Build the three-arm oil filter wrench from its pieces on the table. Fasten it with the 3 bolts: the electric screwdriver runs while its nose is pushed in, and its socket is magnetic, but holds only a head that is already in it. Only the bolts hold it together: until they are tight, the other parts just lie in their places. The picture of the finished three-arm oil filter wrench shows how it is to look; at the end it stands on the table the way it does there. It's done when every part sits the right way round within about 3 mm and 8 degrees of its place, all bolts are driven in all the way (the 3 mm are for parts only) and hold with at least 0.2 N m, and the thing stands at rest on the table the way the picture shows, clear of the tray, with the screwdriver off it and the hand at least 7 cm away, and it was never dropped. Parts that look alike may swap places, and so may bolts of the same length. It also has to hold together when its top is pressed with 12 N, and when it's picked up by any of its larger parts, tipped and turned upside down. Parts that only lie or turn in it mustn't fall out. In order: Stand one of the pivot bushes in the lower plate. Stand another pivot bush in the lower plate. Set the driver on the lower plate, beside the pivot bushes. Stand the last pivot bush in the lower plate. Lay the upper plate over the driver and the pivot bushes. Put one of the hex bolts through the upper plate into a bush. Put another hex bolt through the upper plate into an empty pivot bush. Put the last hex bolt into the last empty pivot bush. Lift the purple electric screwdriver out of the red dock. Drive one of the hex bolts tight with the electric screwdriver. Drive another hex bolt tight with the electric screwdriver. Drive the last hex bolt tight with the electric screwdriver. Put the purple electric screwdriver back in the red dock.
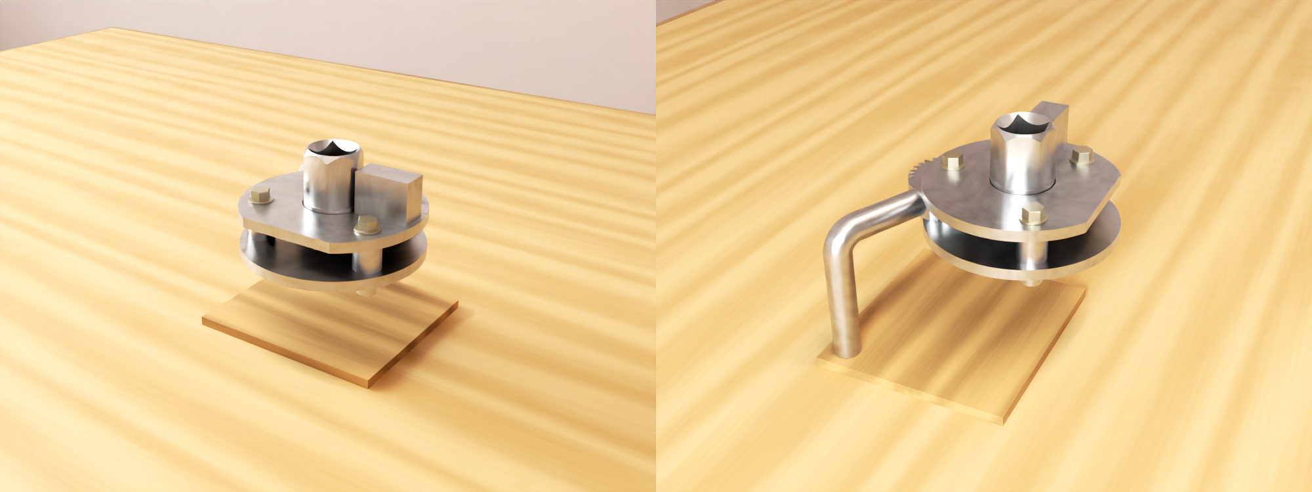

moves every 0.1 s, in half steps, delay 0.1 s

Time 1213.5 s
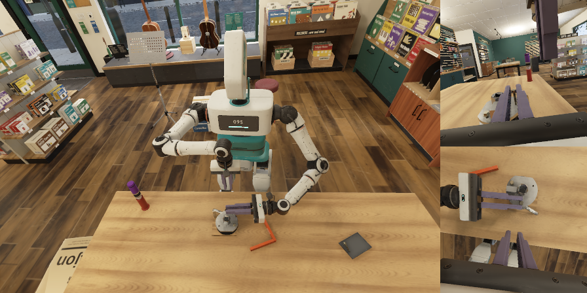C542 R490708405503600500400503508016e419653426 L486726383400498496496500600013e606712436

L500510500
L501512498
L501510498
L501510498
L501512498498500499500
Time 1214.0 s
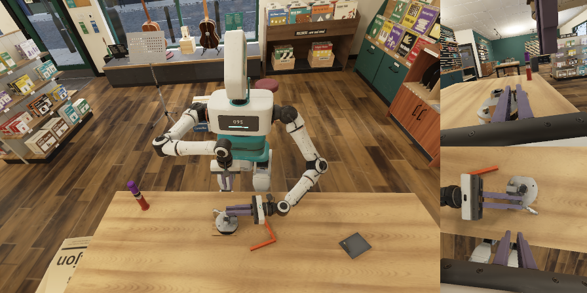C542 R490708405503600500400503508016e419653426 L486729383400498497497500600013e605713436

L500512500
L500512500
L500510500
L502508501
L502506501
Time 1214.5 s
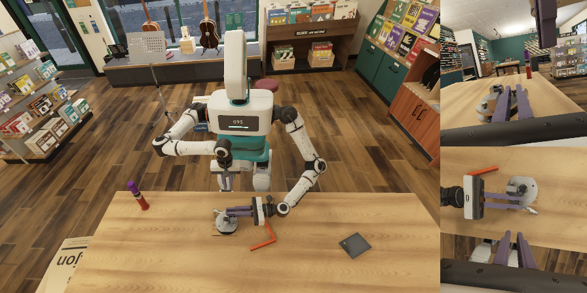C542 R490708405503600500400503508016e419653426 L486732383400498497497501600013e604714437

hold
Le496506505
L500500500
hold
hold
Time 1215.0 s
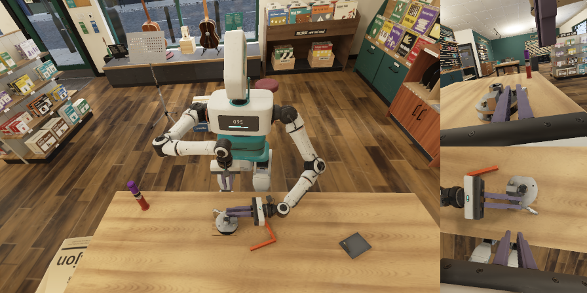C542 R490708405503600500400503508016e419653426 L486733383400498497497501600013e603715438

hold
hold
L500500500500500500514
L500500500500500500506
hold
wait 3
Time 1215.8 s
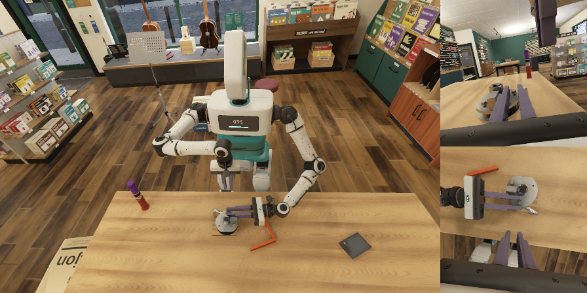C542 R490708405503600500400503508016e419653426 L486733383400498497497501600019e603715438

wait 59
L500498500
L500482500
L501462498
L514450496499500497500
L532446493494500494500
L562458488483502482500
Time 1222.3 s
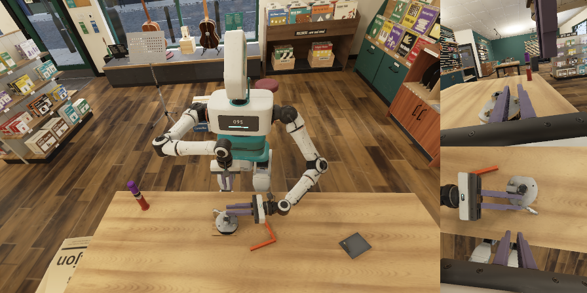C542 R490708405503600500400503508016e419653426 L489724383400500497497502600019e609710436

L589478484474504469500
L598496481466506460500
L598510481463510457500e558418495
L599520479462514454500
L598522474464518453504
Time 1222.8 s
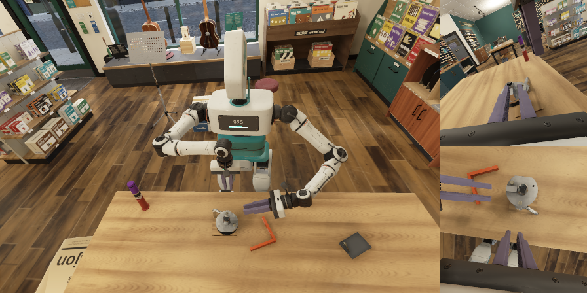C542 R490708405503600500400503508016e419653426 L514720377405532497508530595019e627688434

L600522477466520454500
L605522479466522454500
L607522479469526452497
L608522477473528452500
L610522478475532452500
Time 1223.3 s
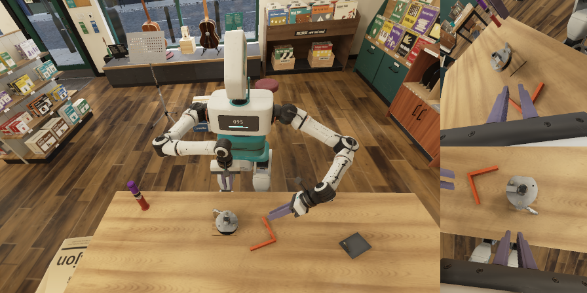C542 R490708405503600500400503508016e419653426 L544725370428570499545547576022e631677434

L614522479477534453500
L614522479480536452500e499474489
L612522479483538453500
L608518476487538454500
L605516474490538453504
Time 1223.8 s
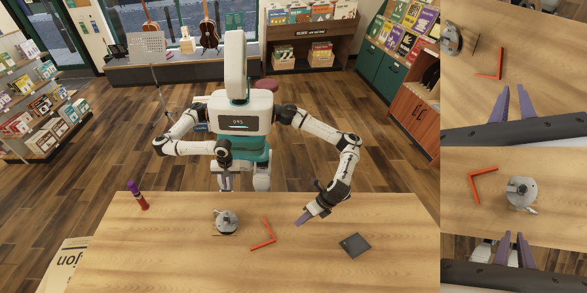C542 R490708405503600500400503508016e419653426 L572729364462592500581533549020e631672431

L603516474495536456500
L599518479497530463500
L583514482499520477500
L565508487499510489497
L536504492499504496500
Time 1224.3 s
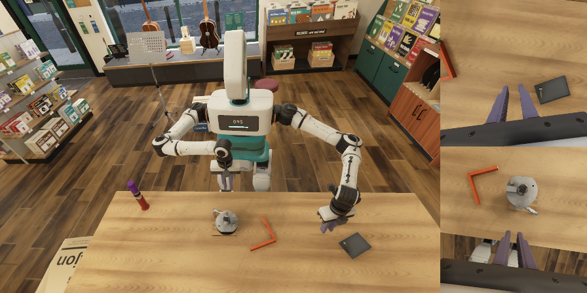C542 R490708405503600500400503508016e419653426 L601733357497600502598503520024e629670428

L511502497
hold
hold
L500500500
hold
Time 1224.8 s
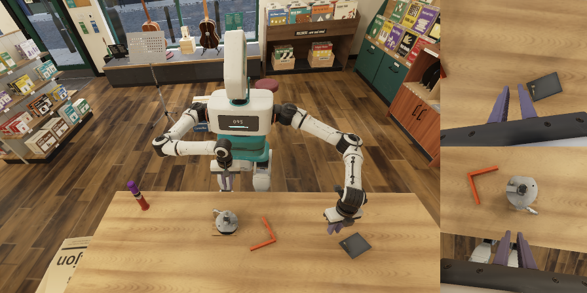C542 R490708405503600500400503508016e419653426 L604733356498600502598502519021e629670429

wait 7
R501502498
R498510487
R494520471
R490532451
R486542437
R488550433
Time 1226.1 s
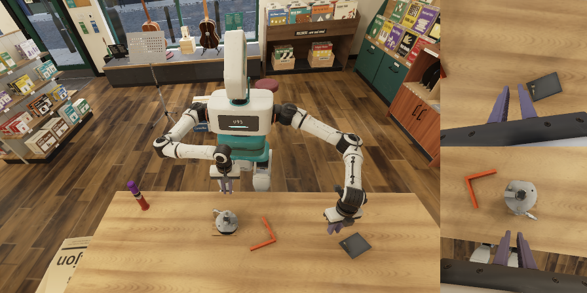C542 R489712398503600500400503508016e420655426 L604733356498600502598502519021e629670429

R487554435
R491552455
R495548477
R499532491
R501514496
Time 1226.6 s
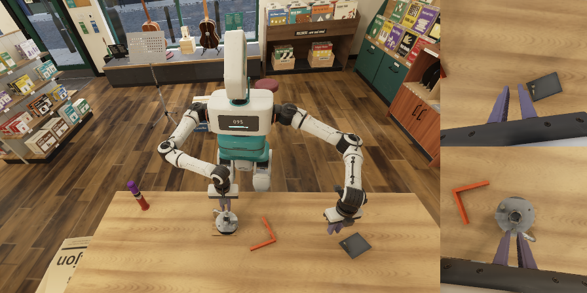C542 R486727385503600500400503508016e423662424 L604733356498600502598502519021e629670429

hold
R500502500
hold
hold
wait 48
R500504500
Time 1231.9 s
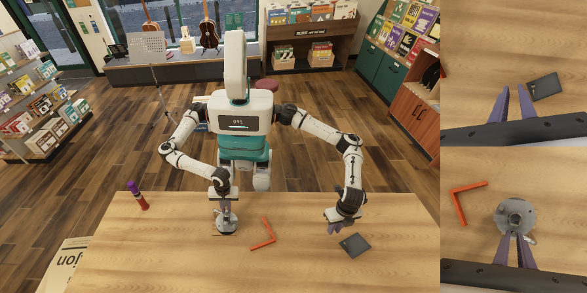C542 R486729384503600500400503508016e423663425 L604733356498600502598502519021e629670429

R501516503
R501522503
R502516501
R500506500
hold
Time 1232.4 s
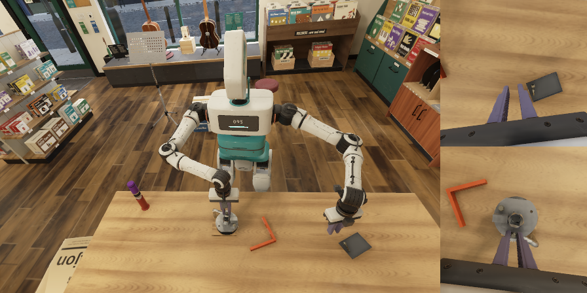C542 R486732385503600500400503508016e423665425 L604733356498600502598502519021e629670429

hold
R500500500500502500484
hold
hold
hold
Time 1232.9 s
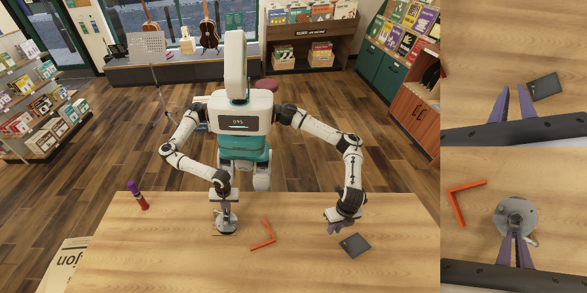C542 R486732385503600500400503508009e423665425 L604733356498600502598502519021e629670429

hold
hold
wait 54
R500496500
R498482499
R500464500
